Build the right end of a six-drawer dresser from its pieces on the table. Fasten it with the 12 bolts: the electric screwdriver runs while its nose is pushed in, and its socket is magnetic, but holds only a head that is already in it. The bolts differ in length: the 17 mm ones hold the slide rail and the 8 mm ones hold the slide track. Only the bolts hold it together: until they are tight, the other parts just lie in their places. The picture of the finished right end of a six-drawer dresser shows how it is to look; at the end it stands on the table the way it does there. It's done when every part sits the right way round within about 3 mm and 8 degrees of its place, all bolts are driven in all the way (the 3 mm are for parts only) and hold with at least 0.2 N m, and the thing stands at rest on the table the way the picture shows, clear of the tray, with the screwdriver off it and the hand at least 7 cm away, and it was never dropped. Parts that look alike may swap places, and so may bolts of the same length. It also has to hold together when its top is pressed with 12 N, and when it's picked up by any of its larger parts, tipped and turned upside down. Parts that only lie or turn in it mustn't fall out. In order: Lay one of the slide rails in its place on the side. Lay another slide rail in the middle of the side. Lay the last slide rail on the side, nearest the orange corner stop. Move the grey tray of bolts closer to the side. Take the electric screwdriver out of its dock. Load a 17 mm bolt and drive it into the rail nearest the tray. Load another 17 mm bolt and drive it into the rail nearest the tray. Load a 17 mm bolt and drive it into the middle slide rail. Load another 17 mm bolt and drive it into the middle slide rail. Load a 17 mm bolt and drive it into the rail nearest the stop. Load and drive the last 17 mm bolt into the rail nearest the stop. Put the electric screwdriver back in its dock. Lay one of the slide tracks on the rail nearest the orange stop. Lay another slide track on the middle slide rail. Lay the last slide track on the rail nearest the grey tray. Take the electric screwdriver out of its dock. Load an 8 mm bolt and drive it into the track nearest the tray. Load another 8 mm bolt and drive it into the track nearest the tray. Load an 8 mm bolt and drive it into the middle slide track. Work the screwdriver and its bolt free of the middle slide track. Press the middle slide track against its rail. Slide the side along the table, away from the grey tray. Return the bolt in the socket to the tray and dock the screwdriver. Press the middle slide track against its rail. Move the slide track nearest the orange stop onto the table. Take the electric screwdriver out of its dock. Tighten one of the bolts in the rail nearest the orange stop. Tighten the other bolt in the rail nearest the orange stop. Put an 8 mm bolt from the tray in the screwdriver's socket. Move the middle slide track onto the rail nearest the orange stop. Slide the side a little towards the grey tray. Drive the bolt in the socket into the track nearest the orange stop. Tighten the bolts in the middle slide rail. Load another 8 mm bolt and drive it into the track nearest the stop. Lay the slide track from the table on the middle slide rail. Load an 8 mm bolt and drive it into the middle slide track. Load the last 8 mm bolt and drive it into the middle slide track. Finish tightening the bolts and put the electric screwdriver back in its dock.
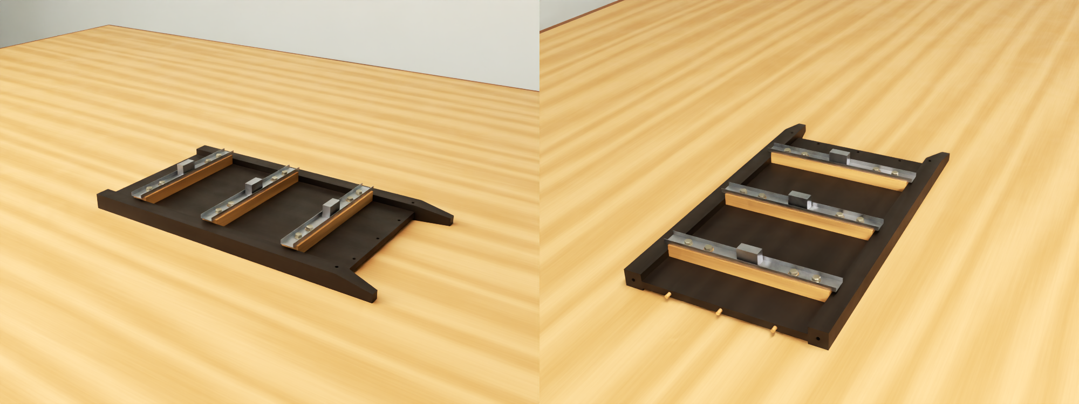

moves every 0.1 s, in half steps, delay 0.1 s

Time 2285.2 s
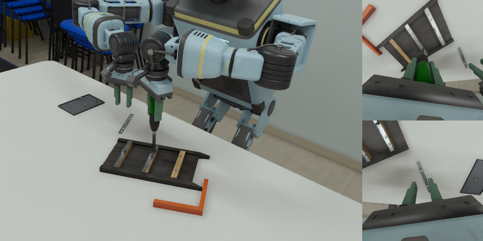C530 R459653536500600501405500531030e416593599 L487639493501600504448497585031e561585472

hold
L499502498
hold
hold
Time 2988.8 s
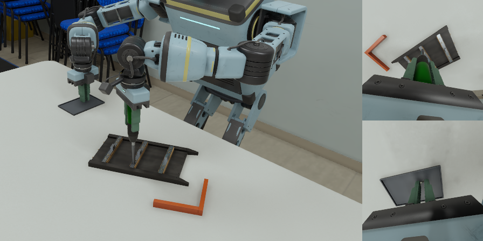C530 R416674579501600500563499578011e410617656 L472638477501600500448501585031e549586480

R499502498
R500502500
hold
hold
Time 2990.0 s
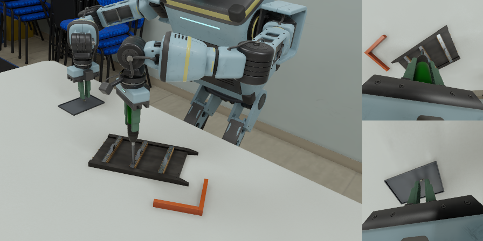C530 R416670579500600500576500565013e410616655 L472638477501600500448501585031e549586480

R501496504500564500500
R500494503500564500500
R500496503500562500500
R500496503500562500500
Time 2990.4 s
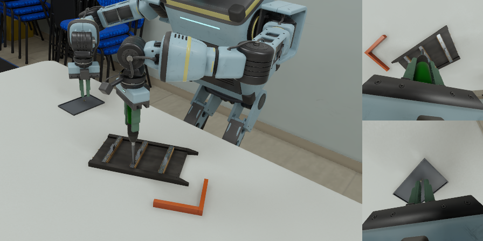C530 R416669579500600500597500524010e411617656 L472638477501600500448501585031e549586480

R501496504500564500500
R501496504500564500500
R501496504500560500500
R501496504500552500500
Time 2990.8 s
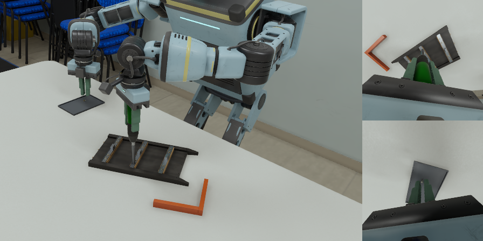C530 R416668580500600500597500477010e411618657 L472638477501600500448501585031e549586480

R500496503500540500500
R498498501500520500500
R500500500
hold
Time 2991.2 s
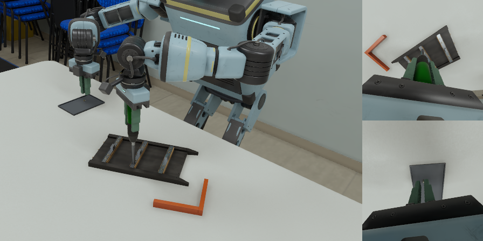C530 R416667581500600500586500450010e412618658 L472638477501600500448501585031e549586480

hold
hold
hold
hold
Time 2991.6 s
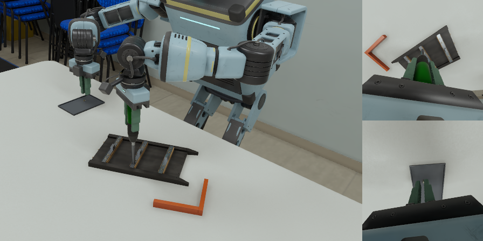C530 R416667581500600500587500450010e412618658 L472638477501600500448501585031e549586480

hold
hold
hold
hold
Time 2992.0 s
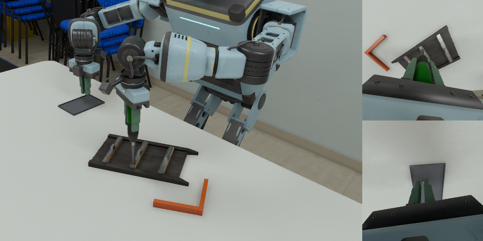C530 R416667581500600500587500450010e412618658 L472638477501600500448501585031e549586480

hold
hold
hold
hold
